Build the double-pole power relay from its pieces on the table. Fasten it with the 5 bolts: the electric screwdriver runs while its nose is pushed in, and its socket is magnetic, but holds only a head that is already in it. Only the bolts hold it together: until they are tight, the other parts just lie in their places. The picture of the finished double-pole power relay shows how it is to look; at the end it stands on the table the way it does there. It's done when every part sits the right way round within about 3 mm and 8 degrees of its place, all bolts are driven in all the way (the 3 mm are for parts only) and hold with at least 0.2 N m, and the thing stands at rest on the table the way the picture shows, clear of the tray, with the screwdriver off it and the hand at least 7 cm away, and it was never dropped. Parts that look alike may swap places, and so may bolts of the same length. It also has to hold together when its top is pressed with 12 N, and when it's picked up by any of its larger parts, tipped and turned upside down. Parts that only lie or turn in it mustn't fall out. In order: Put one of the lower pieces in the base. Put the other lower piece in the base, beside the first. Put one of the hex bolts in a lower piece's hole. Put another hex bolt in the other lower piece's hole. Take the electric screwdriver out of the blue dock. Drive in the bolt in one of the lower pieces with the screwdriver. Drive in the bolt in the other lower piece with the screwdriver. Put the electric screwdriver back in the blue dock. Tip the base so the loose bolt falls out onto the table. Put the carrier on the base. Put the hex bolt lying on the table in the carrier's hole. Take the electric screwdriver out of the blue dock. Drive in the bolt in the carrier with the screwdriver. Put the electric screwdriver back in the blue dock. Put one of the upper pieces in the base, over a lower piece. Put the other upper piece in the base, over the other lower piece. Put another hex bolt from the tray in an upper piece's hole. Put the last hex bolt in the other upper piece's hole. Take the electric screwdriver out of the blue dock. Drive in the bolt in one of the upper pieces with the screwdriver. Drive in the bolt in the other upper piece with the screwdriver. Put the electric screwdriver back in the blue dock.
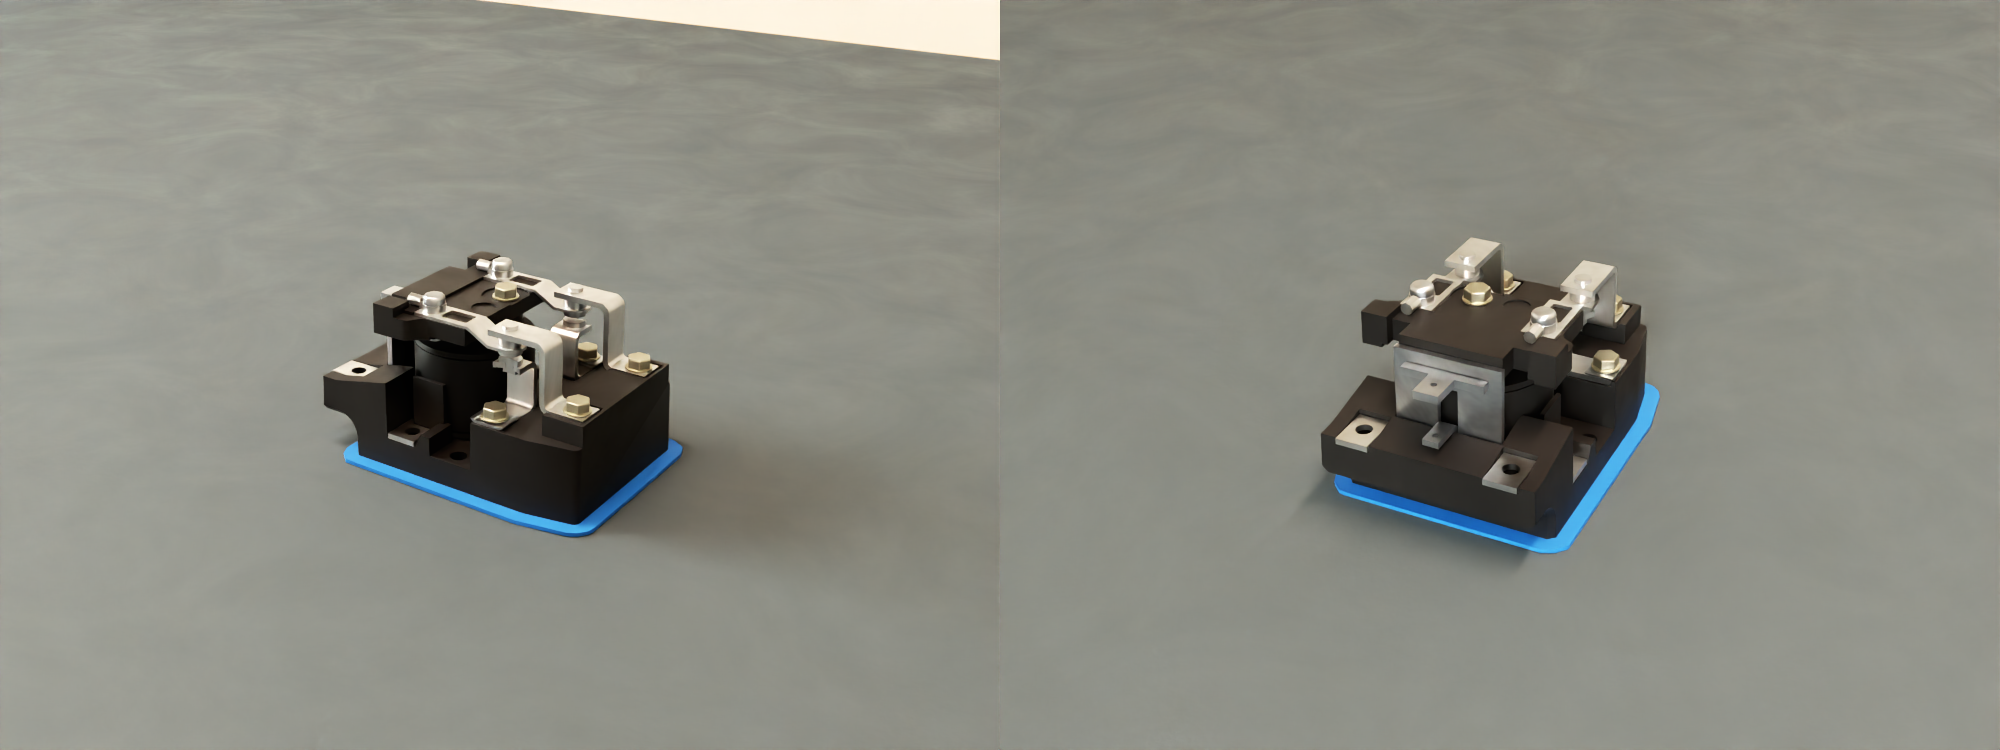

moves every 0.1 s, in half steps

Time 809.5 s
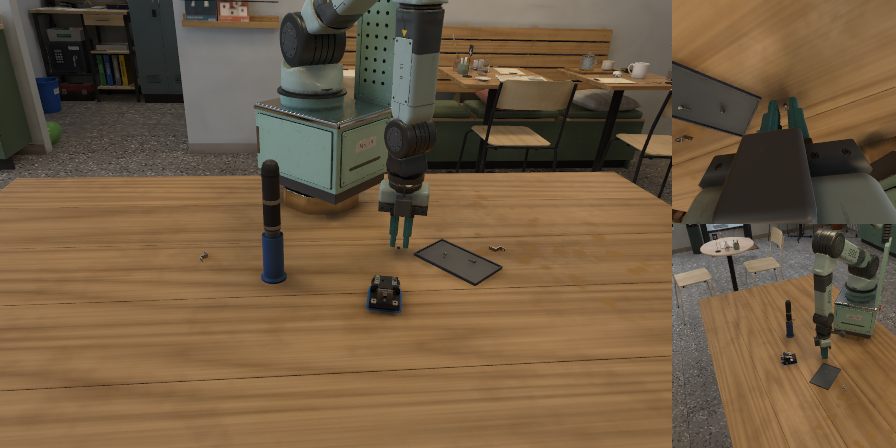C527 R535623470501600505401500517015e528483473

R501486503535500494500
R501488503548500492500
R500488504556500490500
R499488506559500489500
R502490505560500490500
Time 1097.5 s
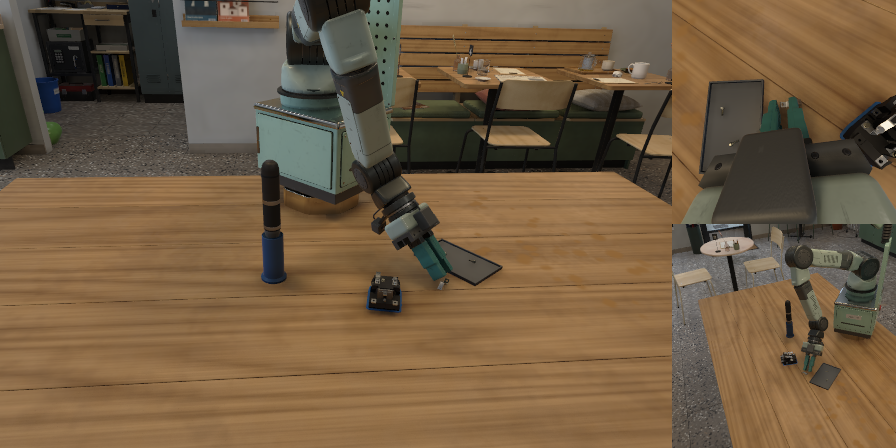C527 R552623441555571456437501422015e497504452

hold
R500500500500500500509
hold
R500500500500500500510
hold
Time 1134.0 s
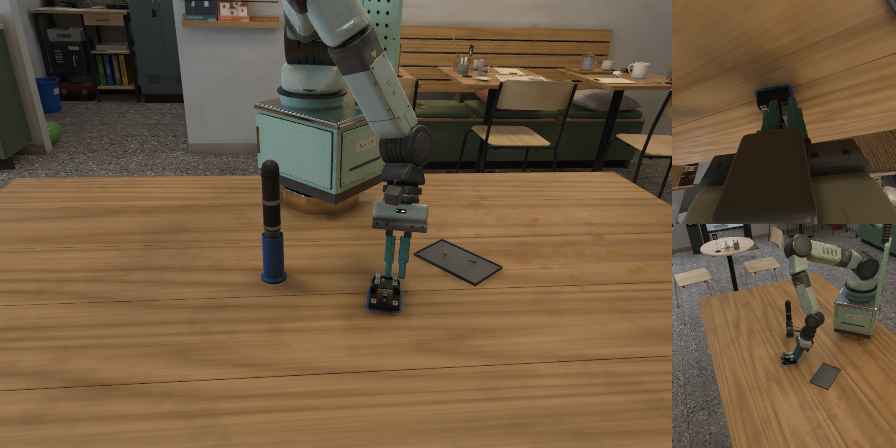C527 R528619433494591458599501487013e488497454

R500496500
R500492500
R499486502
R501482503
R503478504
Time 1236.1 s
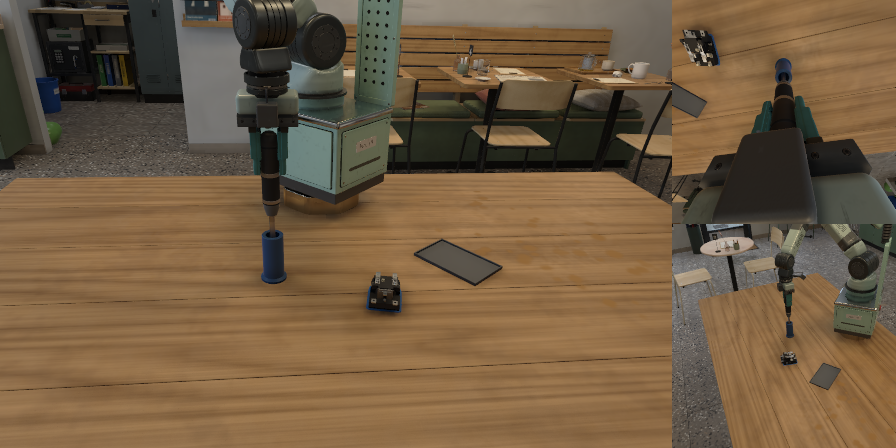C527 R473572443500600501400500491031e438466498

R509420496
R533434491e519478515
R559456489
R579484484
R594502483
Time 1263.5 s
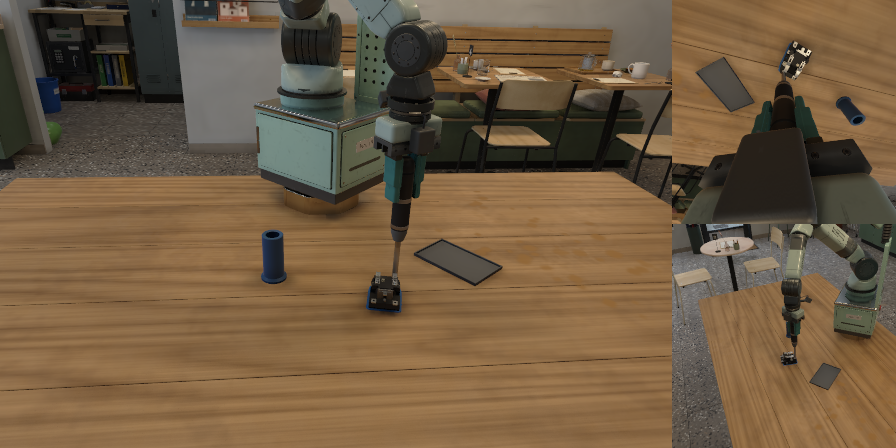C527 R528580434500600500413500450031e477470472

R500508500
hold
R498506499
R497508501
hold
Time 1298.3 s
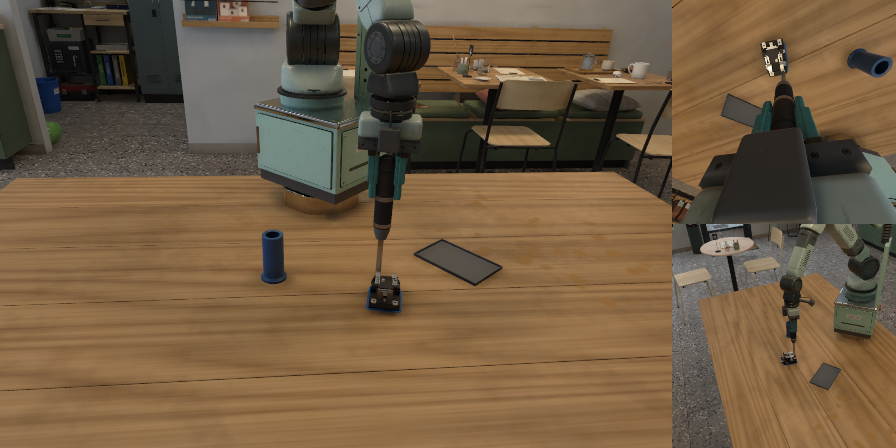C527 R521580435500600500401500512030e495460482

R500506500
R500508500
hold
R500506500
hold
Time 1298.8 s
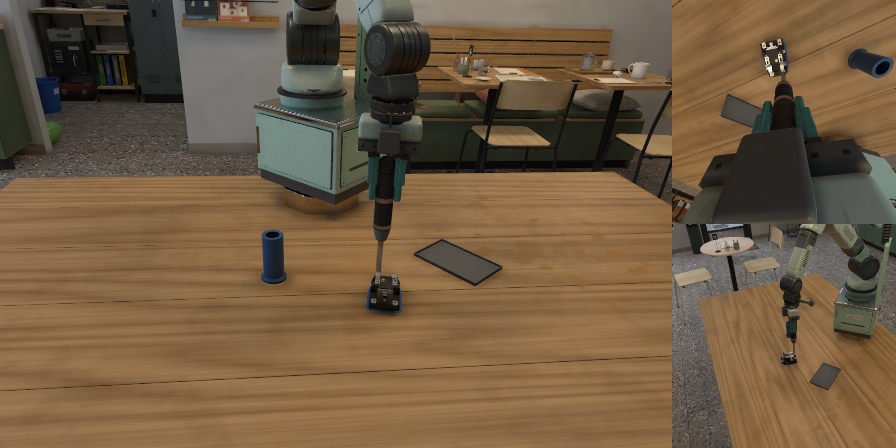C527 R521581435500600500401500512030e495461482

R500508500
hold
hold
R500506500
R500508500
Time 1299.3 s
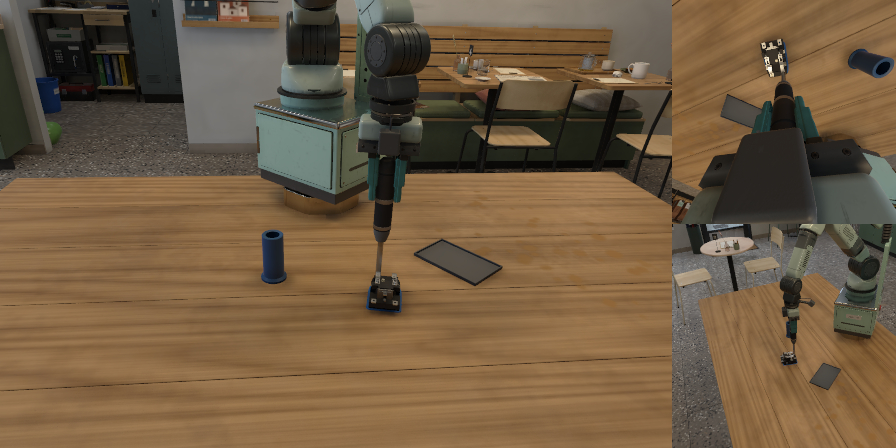C527 R521581435499600500401499512030e495461481

hold
hold
hold
R500508500
hold
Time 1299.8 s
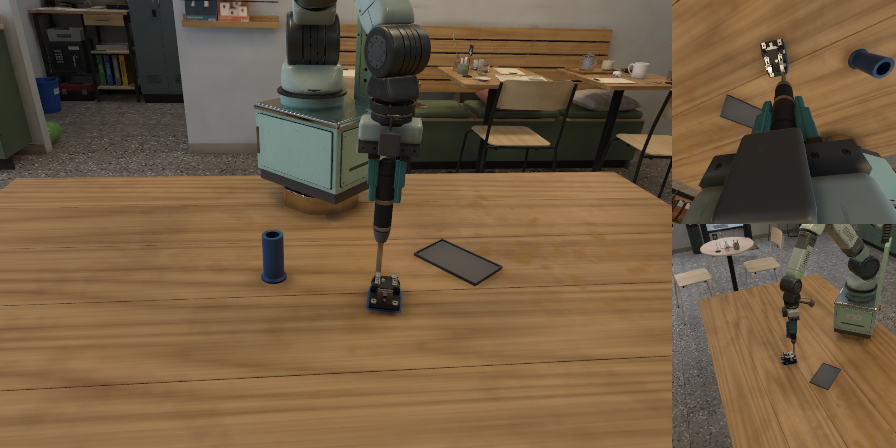C527 R521582435499600500401499512030e495461481

hold
hold
R500508500
hold
hold
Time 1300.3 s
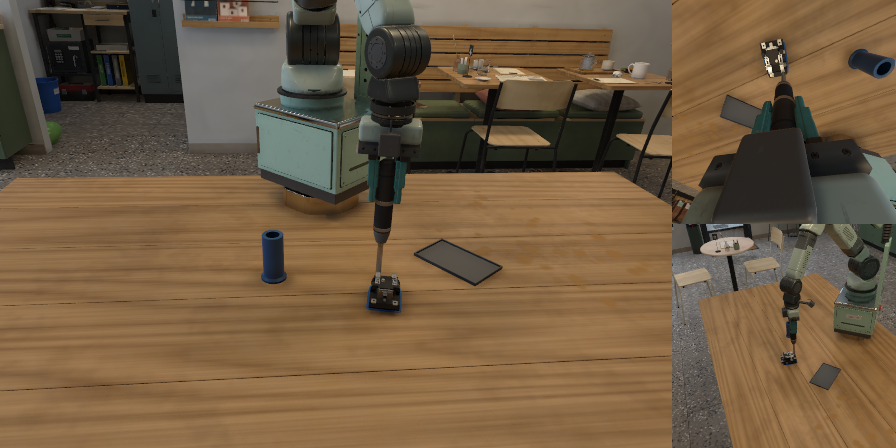C527 R521582435499600500401499512030e495461481

hold
R499508502
hold
hold
hold
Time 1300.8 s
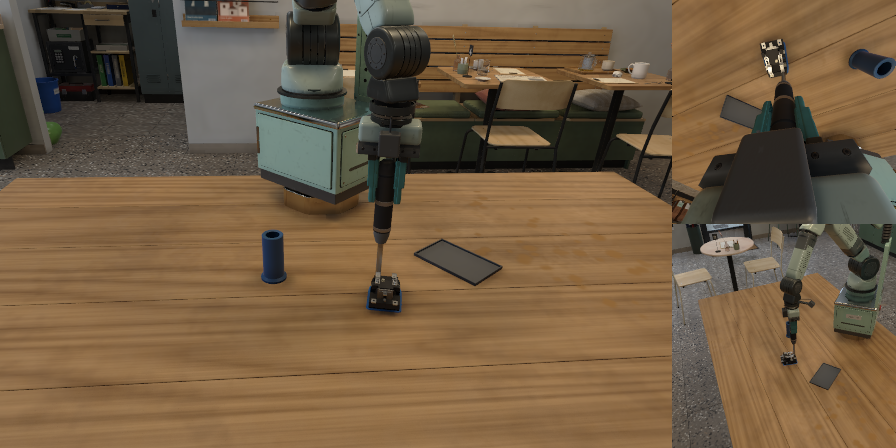C527 R521582435499600500401499512030e495461481

R500508500
hold
hold
hold
hold
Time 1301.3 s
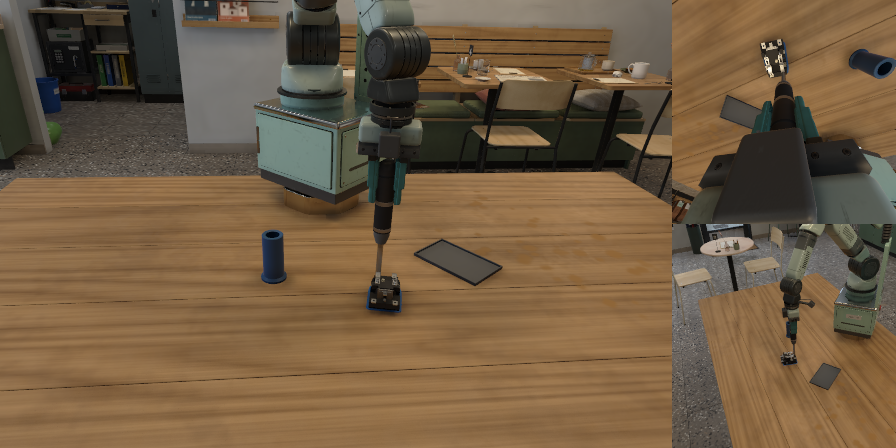C527 R521583435499600500401499512030e495461481

R500508500
hold
hold
hold
hold
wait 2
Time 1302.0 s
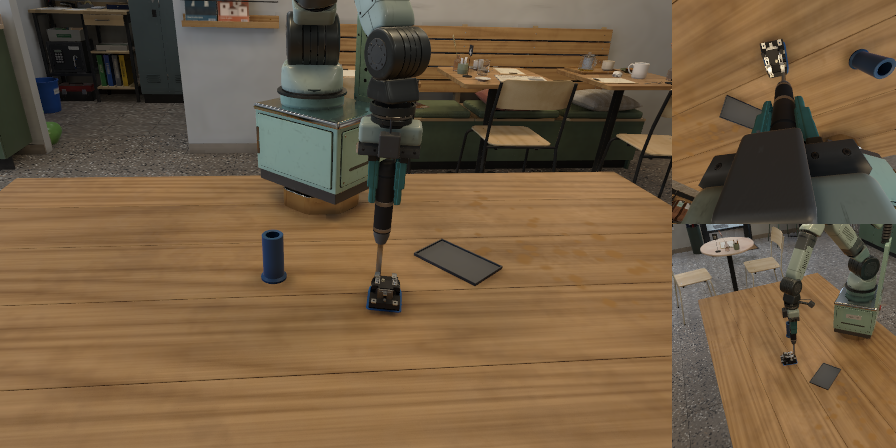C527 R521583435499600500401499512030e495461481

Re523500504
hold
hold
hold
hold
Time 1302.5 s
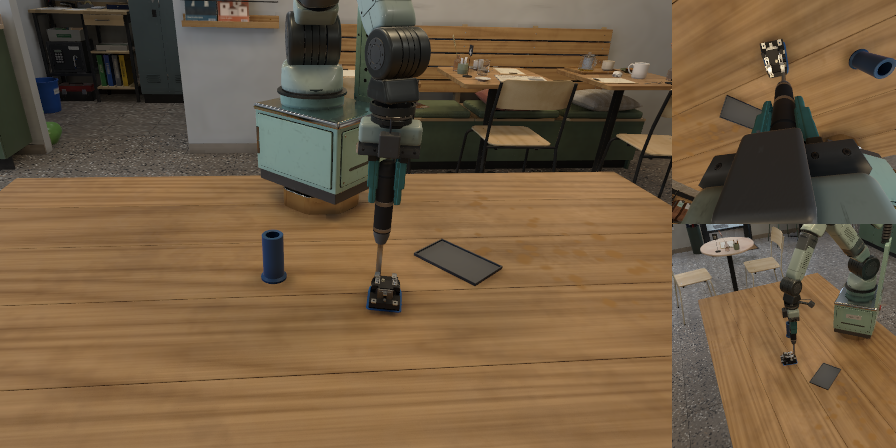C527 R521583435499600500401499512030e498461482

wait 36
R500504500
R500498500
R500498500
R499500502
R492500502497500494500
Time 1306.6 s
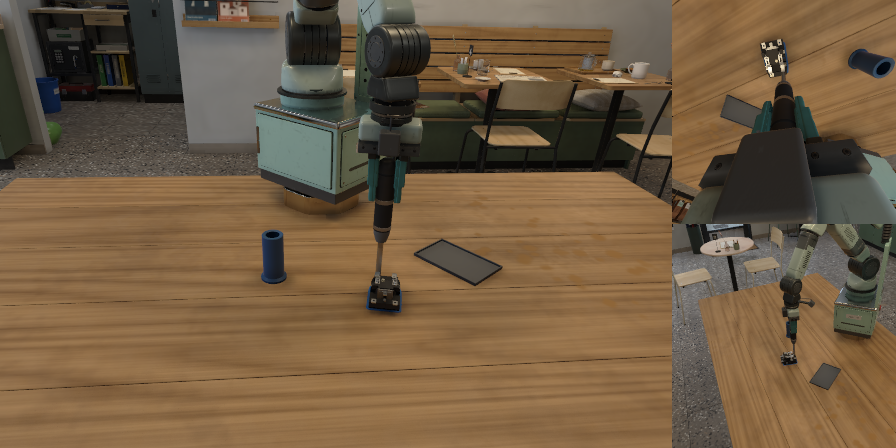C527 R521582435500600500401500512030e498460482

R479500505495500484500
R468502508495500477500
R464506512494500474500
R461508513493500471500
R459512512494500469500
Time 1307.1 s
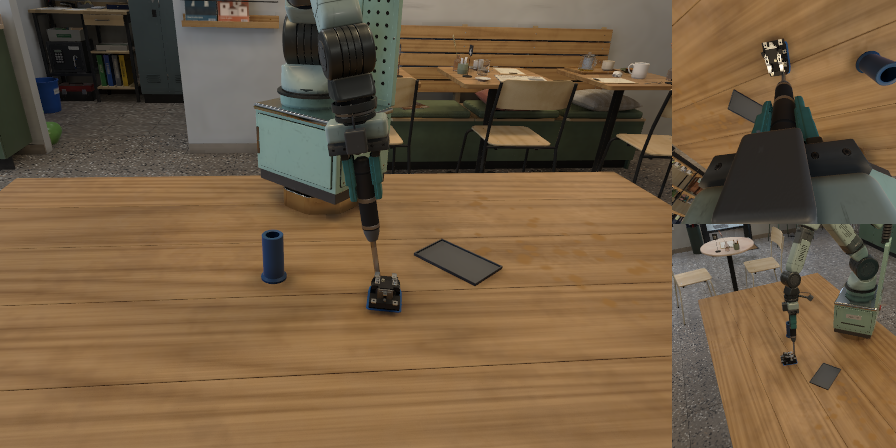C527 R513582437521598494403522511030e479459484

R461512508496500470500
R469512506496500475500
R481508506497500485500
R493502501498500495500
R498496499
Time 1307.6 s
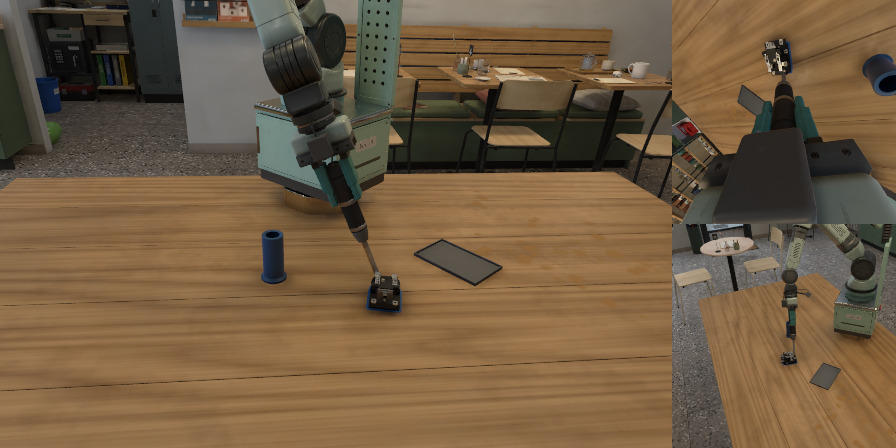C527 R506584439539592491409540510030e457464484

R498492499
R496484500
R495476502
R488464500500498500500
R478454502503496504500
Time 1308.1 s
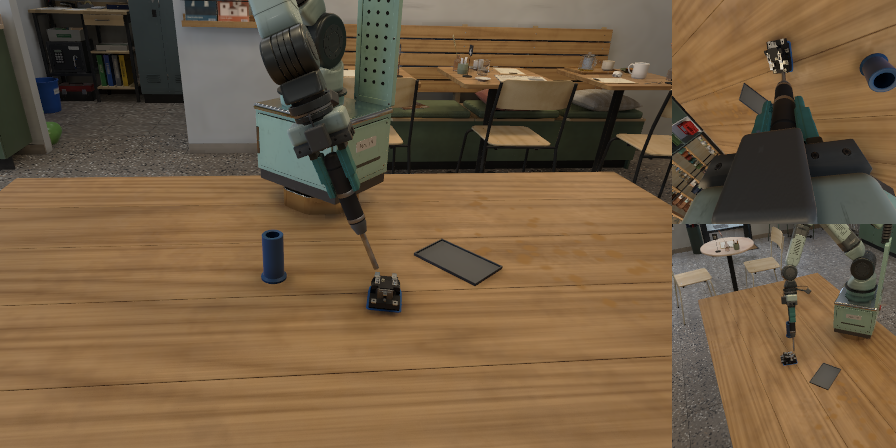C527 R504579439539592491409540510030e457461488

R461442504502494513500
R442436507505490521500
R426438510506486526500
R418442512506484531500
R414448512505482532500
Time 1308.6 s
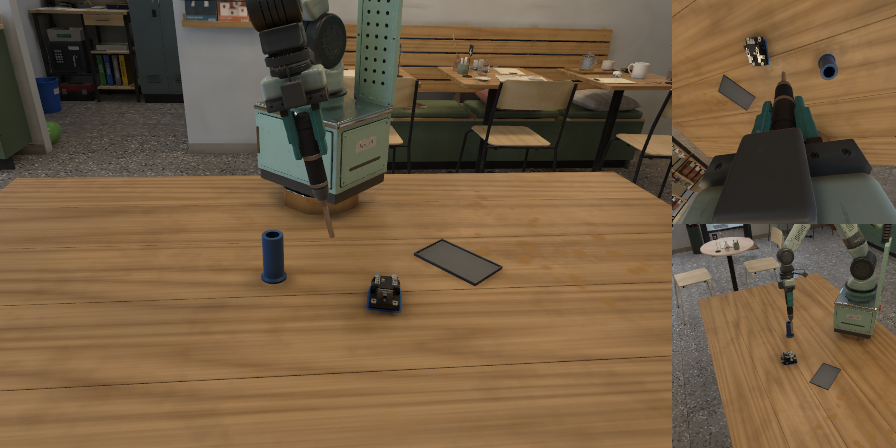C527 R488564441521598498402521501030e465451501

R414458512505482532500
R431484510502486526500
R454512504499490518500
R476526503501496510500
R491528500
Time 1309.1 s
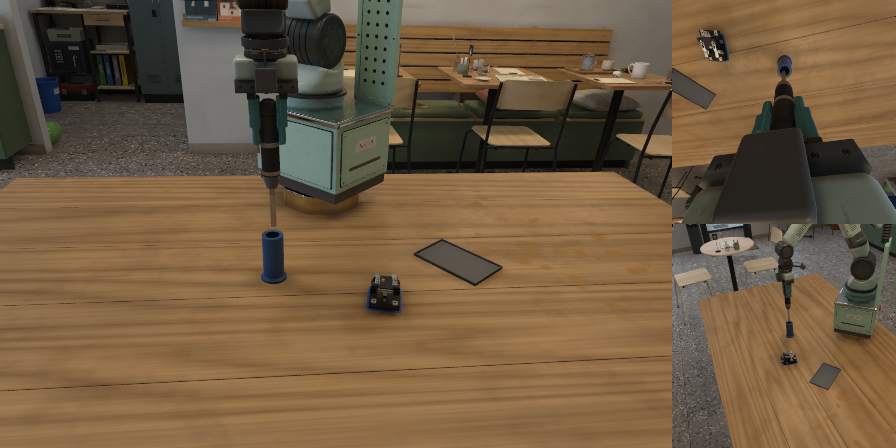C527 R473562443501600501400501490030e468449503

R500526500
R503526499
R500530500
R499538502
R499544502
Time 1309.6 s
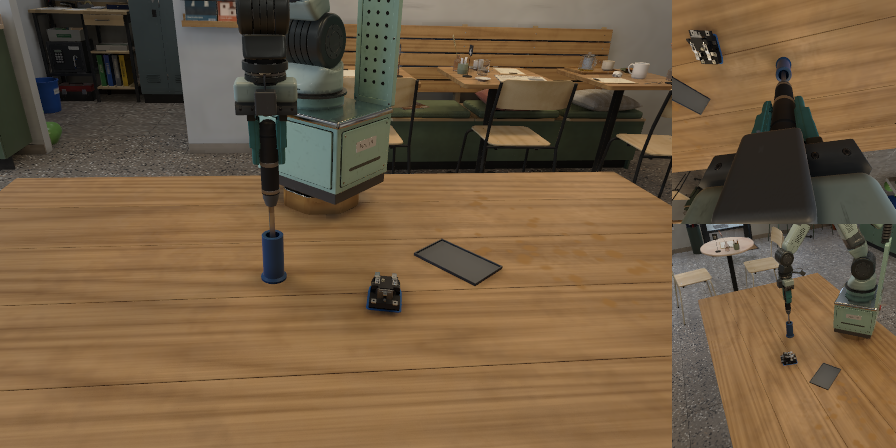C527 R473569443501600501400501491030e466453498

R499544502
R499544502
R500540500
R500532500
R500522500
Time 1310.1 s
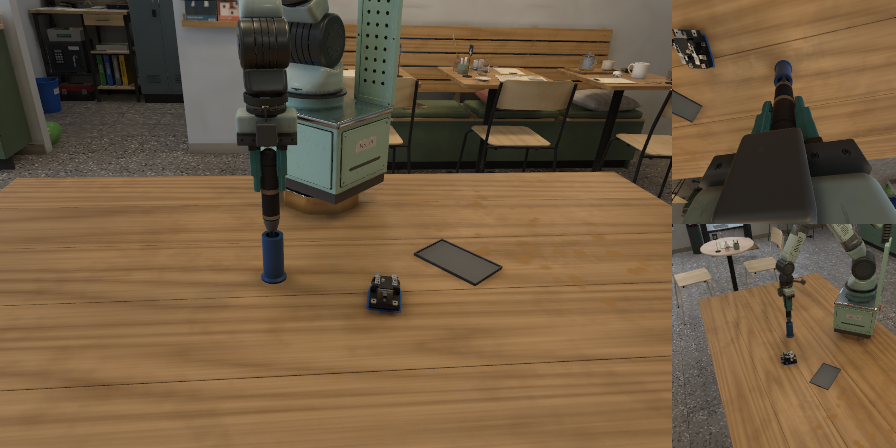C527 R472582443501600502400501491030e464458490

R501510498
hold
hold
hold
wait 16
R500500500499498502500
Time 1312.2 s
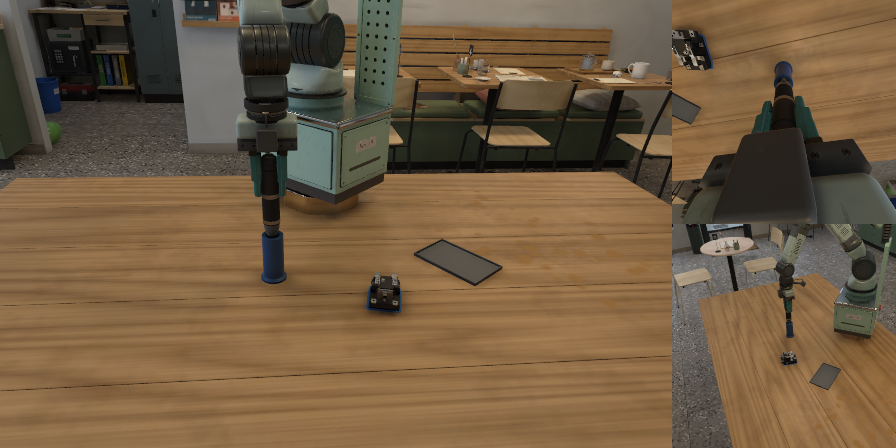C527 R472584443500600501400501490030e464458489

R500502500
R500504500500500500500
R501506498
R503506499
R503506499
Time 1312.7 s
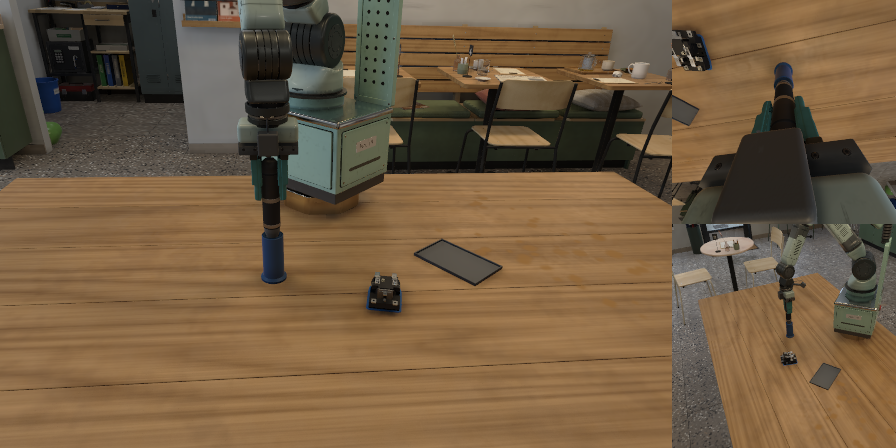C527 R473586443500600501400500490030e464459487

R500504500
R498504499
R500504500
R500496500
hold
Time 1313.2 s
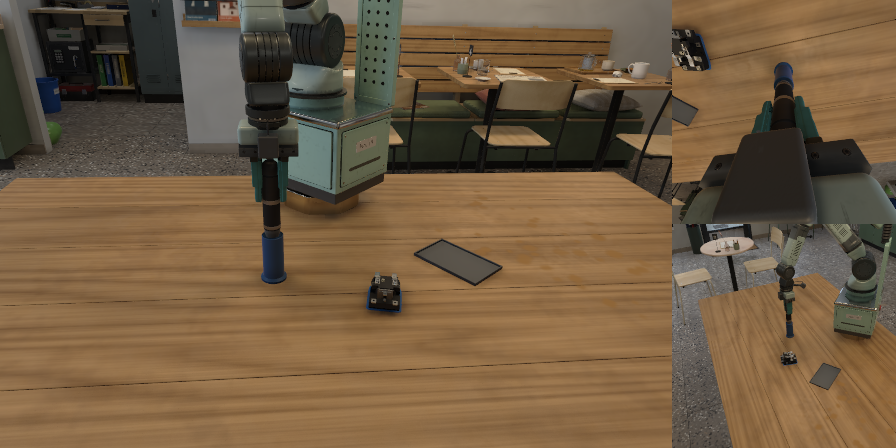C527 R473586443500600501400500490030e464460487

hold
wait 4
R500500500500500500532
hold
hold
hold
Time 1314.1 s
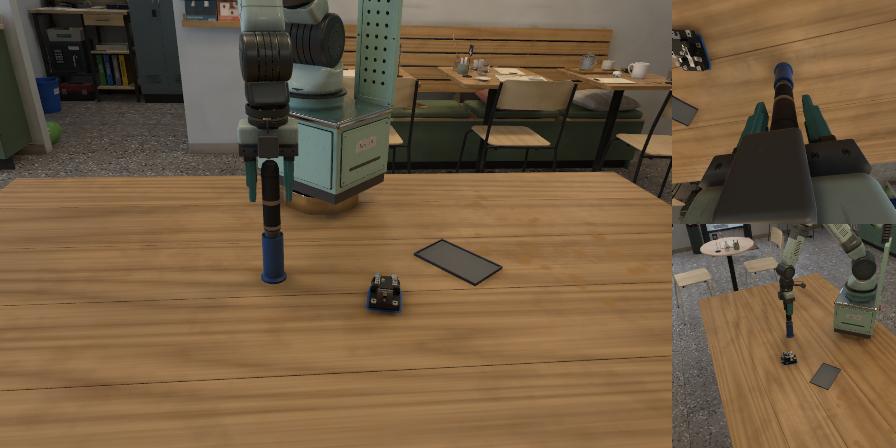C527 R473586443500600501400500490057e464460487

hold
hold
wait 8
R501496498
R501488498
R500474500
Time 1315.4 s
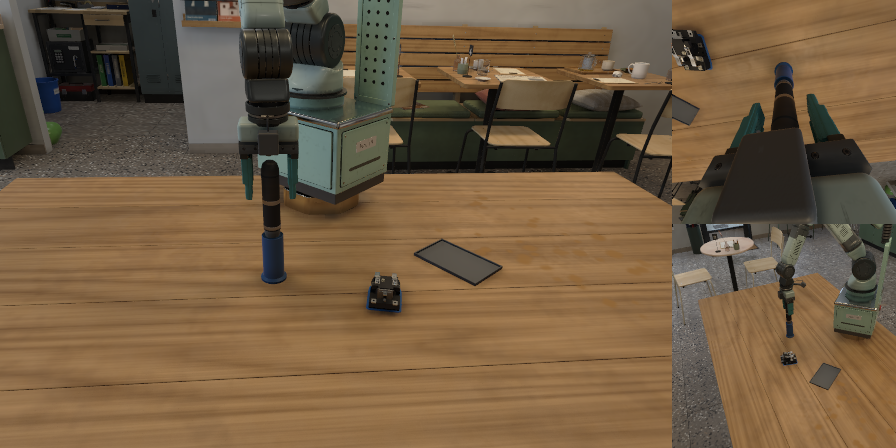C527 R473584443500600501400500490062e464459488

R500460500
R498446499
R498436499
R500438500
R500446500
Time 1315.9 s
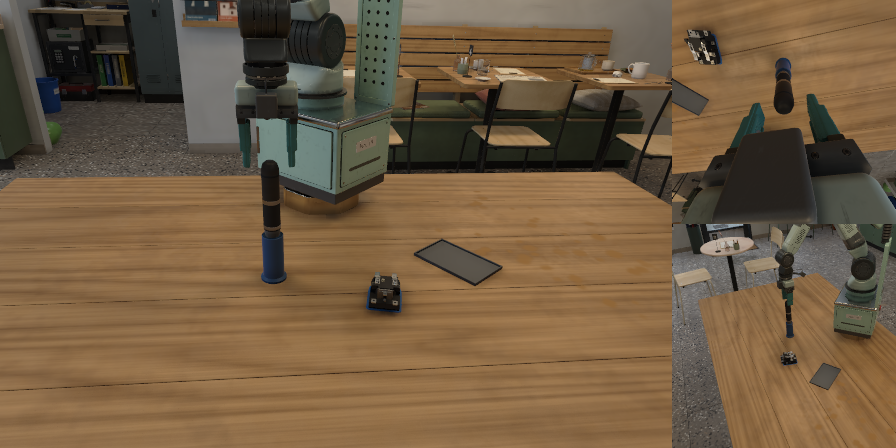C527 R473571443500600501400500490062e466452498

R501458498
R501470498
R502484501
hold
R500500500
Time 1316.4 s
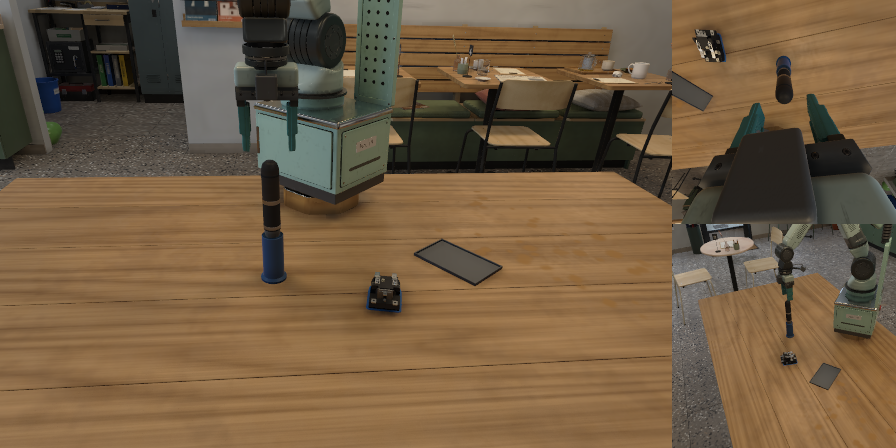C527 R473564443500600501401500490062e468450502

hold
hold
hold
hold
hold
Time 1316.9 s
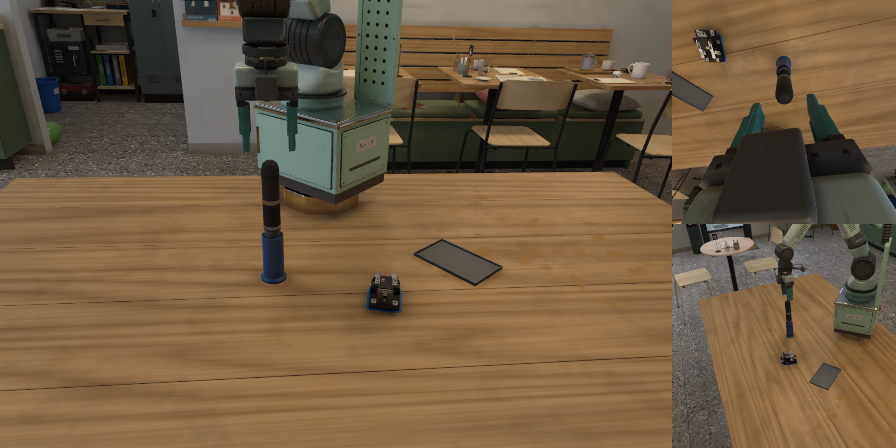C527 R473564443500600501401500490062e468450502

hold
hold
hold
hold
hold
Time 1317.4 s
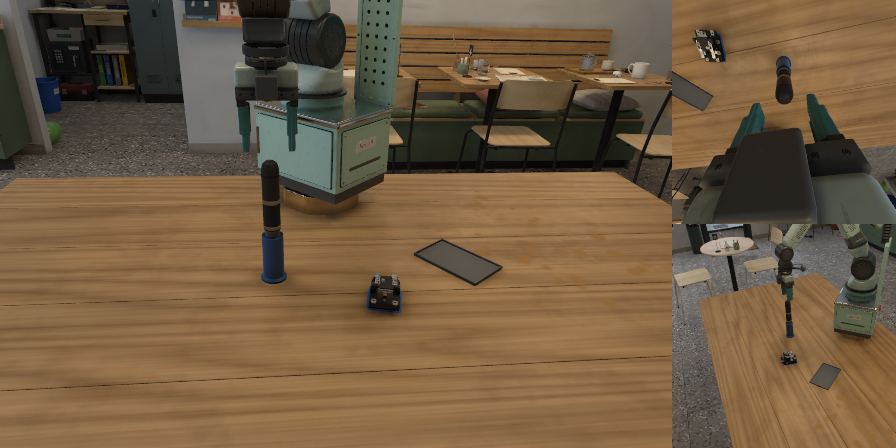C527 R473564443500600501401500490062e468450502

done
